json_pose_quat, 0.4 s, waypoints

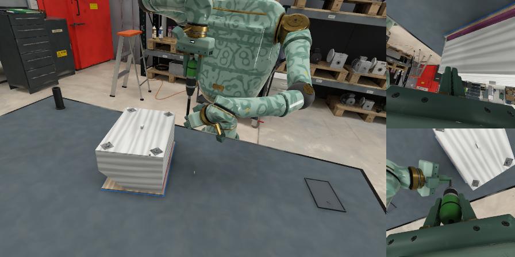R 457 28 365, -1 -2 -100, 10 -99 2, 35. L 458 33 177, -27 -72 -64, 94 -35 0, 2. Base. Camera 1068 385 574, -76 -41 -51, -52 85 10
{"right": {"position": [0.457, 0.028, 0.365], "rotation": [0.008, 0.999, 0.051, -0.004], "gripper": 0.035}, "left": {"position": [0.458, 0.033, 0.177], "rotation": [0.244, 0.742, 0.517, -0.350], "gripper": 0.002}, "base": [0.000, 0.000, 0.000]}

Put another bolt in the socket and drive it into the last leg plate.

{"right": {"position": [0.456, 0.028, 0.362], "rotation": [0.008, 0.997, 0.072, -0.005], "gripper": 0.025}, "left": {"gripper": 0.000}}
